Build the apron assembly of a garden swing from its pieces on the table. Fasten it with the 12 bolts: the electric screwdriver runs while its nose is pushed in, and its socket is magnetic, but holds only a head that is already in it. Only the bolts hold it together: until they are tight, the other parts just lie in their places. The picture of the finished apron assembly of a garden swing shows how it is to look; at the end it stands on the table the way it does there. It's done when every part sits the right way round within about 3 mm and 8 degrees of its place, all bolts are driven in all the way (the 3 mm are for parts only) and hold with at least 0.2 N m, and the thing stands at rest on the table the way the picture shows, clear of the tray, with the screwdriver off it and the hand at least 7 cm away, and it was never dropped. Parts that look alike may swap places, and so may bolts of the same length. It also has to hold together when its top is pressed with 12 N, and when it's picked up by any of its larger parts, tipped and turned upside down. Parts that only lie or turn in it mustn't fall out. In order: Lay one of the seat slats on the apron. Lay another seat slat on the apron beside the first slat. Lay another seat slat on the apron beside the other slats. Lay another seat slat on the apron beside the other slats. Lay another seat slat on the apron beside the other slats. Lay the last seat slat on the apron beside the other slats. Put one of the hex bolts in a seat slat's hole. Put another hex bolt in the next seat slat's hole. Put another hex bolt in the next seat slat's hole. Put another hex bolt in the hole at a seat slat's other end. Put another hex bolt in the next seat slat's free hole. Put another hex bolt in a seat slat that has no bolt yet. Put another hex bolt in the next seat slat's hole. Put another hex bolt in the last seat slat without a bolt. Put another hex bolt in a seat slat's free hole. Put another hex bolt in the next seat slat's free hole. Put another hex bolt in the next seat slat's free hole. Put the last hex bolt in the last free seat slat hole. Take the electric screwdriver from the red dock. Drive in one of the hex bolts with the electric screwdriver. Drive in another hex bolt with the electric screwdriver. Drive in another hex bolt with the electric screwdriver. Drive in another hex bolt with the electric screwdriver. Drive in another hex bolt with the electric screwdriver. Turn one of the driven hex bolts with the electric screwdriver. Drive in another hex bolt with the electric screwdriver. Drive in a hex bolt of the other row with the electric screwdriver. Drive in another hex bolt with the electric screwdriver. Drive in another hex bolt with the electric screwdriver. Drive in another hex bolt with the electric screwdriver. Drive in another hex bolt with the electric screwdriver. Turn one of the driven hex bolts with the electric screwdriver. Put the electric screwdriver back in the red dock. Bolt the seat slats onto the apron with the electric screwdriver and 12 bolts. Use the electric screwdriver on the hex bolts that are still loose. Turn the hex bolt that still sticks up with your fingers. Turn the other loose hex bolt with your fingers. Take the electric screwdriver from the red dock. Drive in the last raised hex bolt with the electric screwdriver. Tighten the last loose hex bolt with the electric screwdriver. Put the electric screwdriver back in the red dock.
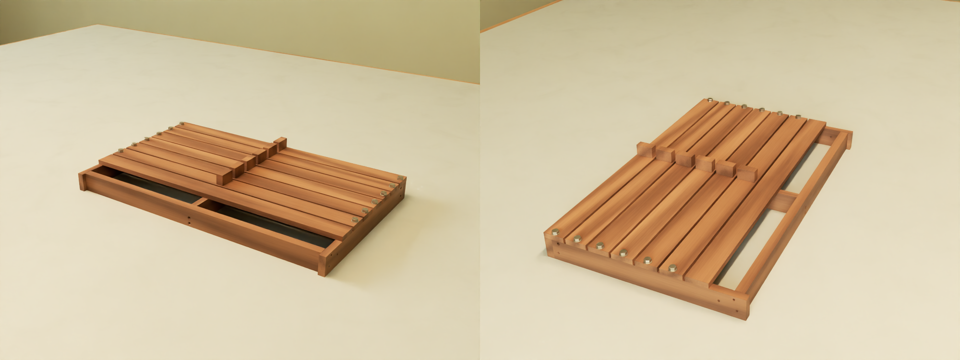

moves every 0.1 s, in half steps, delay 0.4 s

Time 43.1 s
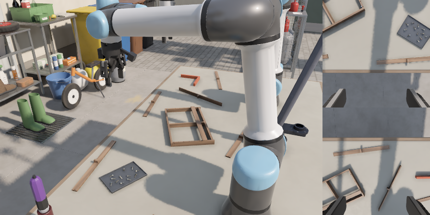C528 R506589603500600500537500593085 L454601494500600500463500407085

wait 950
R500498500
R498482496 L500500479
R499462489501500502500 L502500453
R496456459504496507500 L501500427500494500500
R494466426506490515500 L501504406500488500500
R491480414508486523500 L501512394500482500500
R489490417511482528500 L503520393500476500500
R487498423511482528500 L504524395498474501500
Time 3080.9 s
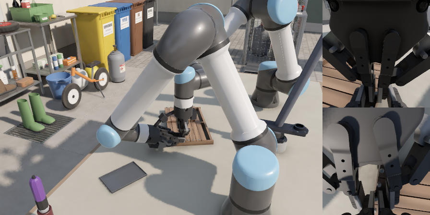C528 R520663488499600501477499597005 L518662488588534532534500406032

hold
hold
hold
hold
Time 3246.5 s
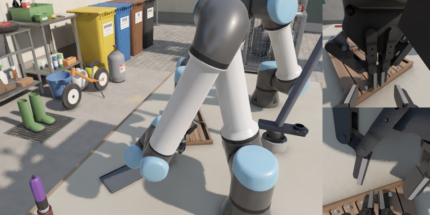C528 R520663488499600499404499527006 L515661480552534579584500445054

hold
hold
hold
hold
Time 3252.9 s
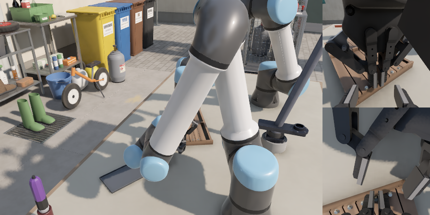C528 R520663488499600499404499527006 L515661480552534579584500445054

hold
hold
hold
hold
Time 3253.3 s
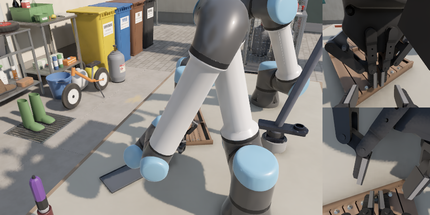C528 R520663488499600499404499527006 L515661480552534579584500445054

hold
hold
hold
hold
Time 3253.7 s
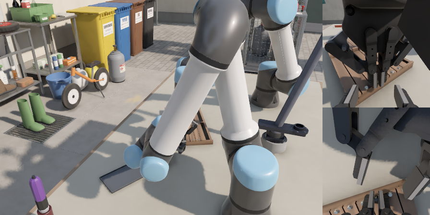C528 R520663488499600499404499527006 L515661480552534579584500445054

hold
hold
hold
hold
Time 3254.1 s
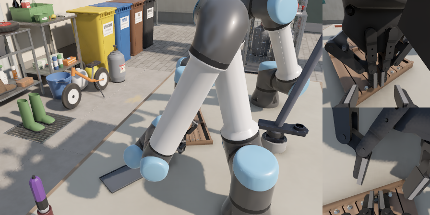C528 R520663488499600499404499527006 L515661480552534579584500445054

hold
hold
hold
hold
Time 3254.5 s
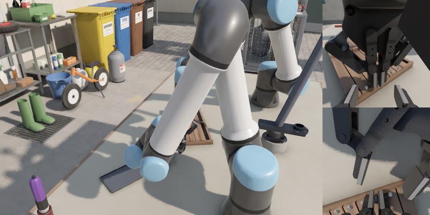C528 R520663488499600499404499527006 L515661480552534579584500445054

hold
hold
hold
hold
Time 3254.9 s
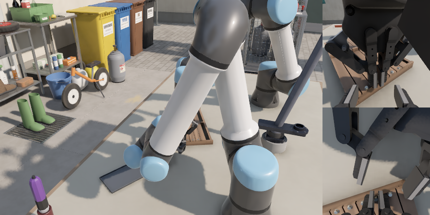C528 R520663488499600499404499527006 L515661480552534579584500445054

hold
hold
hold
hold
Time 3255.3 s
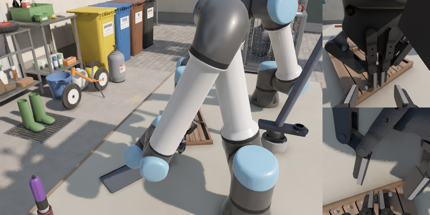C528 R520663488499600499404499527006 L515661480552534579584500445054

hold
hold
hold
hold
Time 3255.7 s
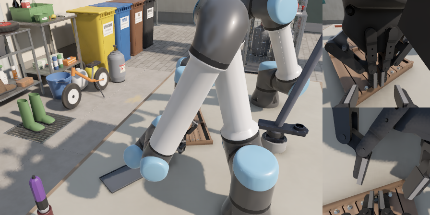C528 R520663488499600499404499527006 L515661480552534579584500445054

hold
hold
hold
hold
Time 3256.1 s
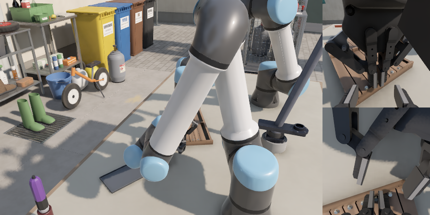C528 R520663488499600499404499527006 L515661480552534579584500445054

hold
hold
hold
hold
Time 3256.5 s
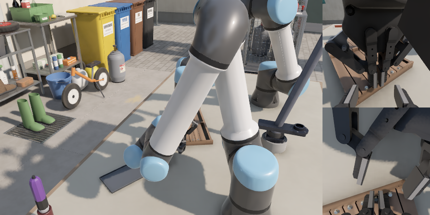C528 R520663488499600499404499527006 L515661480552534579584500445054

hold
hold
hold
hold
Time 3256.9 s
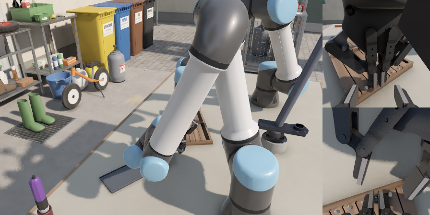C528 R520663488499600499404499527006 L515661480552534579584500445054

hold
hold
hold
hold
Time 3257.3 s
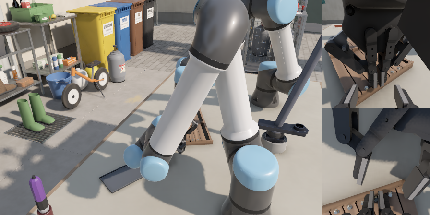C528 R520663488499600499404499527006 L515661480552534579584500445054

hold
hold
hold
hold
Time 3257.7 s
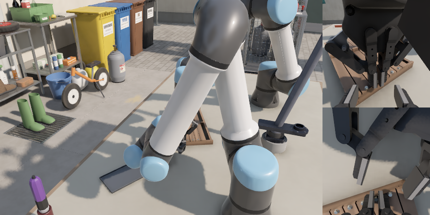C528 R520663488499600499404499527006 L515661480552534579584500445054

hold
hold
hold
hold
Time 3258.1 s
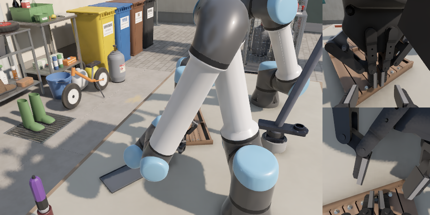C528 R520663488499600499404499527006 L515661480552534579584500445054

hold
hold
hold
hold
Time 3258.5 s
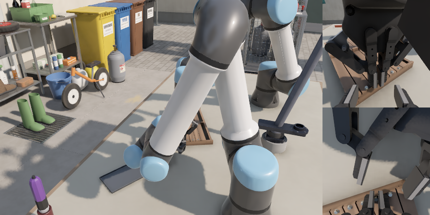C528 R520663488499600499404499527006 L515661480552534579584500445054

hold
hold
hold
hold
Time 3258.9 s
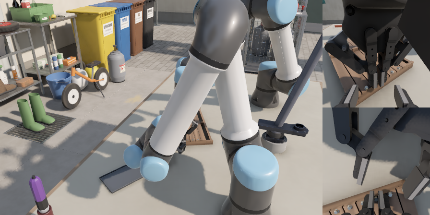C528 R520663488499600499404499527006 L515661480552534579584500445054

hold
hold
hold
hold
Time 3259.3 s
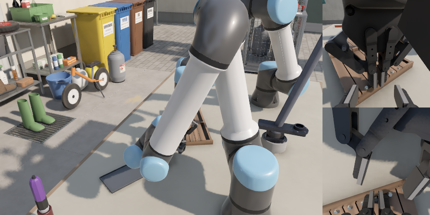C528 R520663488499600499404499527006 L515661480552534579584500445054

hold
hold
hold
hold
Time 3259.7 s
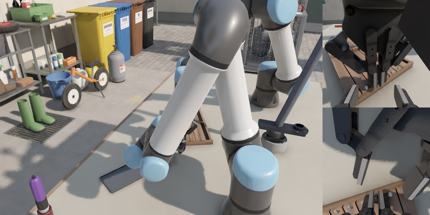C528 R520663488499600499404499527006 L515661480552534579584500445054

hold
hold
hold
hold
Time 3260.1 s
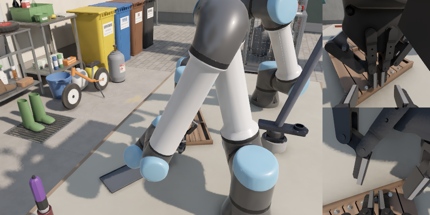C528 R520663488499600499404499527006 L515661480552534579584500445054

hold
hold
hold
hold
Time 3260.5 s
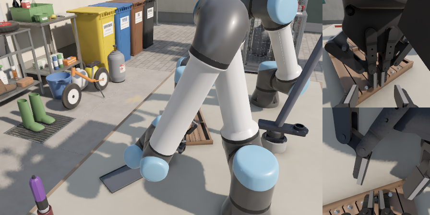C528 R520663488499600499404499527006 L515661480552534579584500445054

hold
hold
hold
hold
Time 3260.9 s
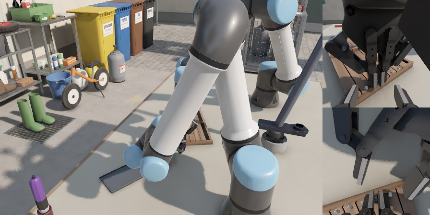C528 R520663488499600499404499527006 L515661480552534579584500445054

hold
hold
hold
hold
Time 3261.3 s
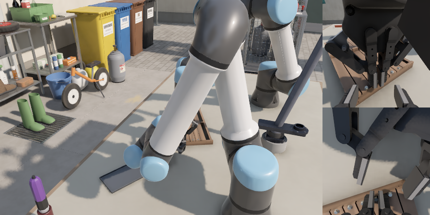C528 R520663488499600499404499527006 L515661480552534579584500445054

hold
hold
hold
hold
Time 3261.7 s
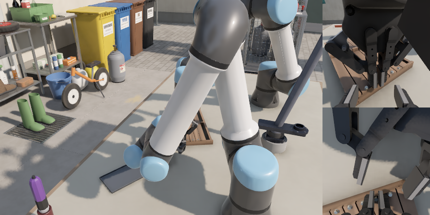C528 R520663488499600499404499527006 L515661480552534579584500445054

hold
hold
hold
hold
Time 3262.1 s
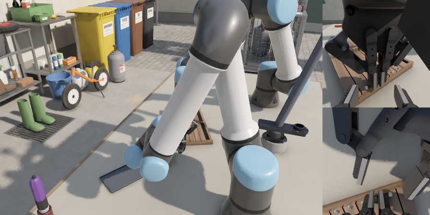C528 R520663488499600499404499527006 L515661480552534579584500445054

hold
hold
hold
R507538505501506497500
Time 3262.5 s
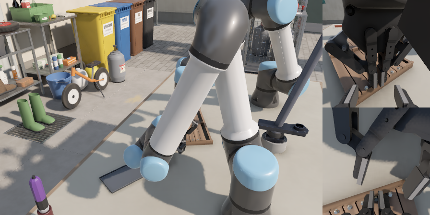C528 R520663488499600499404499527006 L515661480552534579584500445054

R507536505501512497500
R507534505501514497500
R507534505501516497500
R506536503501516497500
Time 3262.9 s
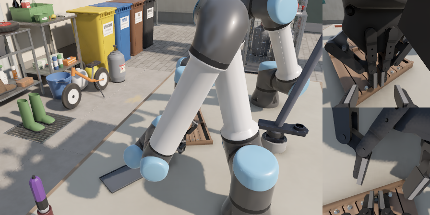C528 R520663488499600499404499528006 L515661480552534579584500445054

R506536503501516497500
R506534503499516498500
R506534503499516498500
R506534503502516499500
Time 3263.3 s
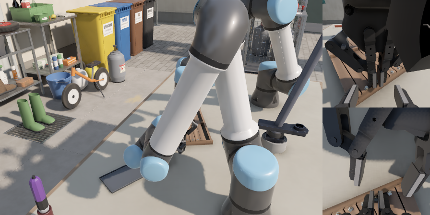C528 R520663488499600499407499537006 L515661480552534579584500445054

R506534503501516497500
R506534503501516497500
R506534503501516497500
R506534503501514497500
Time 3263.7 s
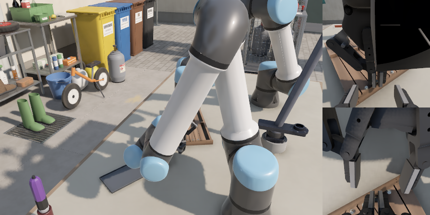C528 R520663488498600499412499547005 L515661480552534579584500445054

R506534503501514497500
R507534505501516497500
R507534505500516496500
R509534504500516496500
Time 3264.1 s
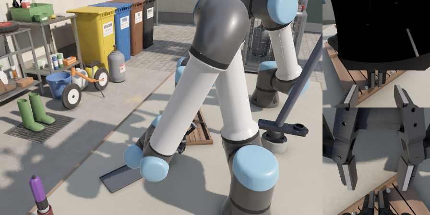C528 R520663488498600500417498556005 L515661480552534579584500445054

R508536502501516497500
R508534502501516497500
R508536502501516497500
R508536502501516497500
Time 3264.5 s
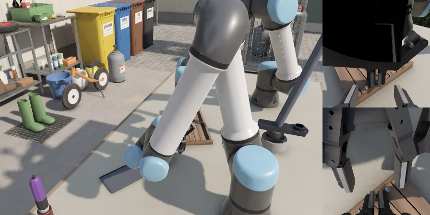C528 R520663488498600500423499564005 L515661480552534579584500445054

R508534502499514498500
R508534502499510498500
hold
hold
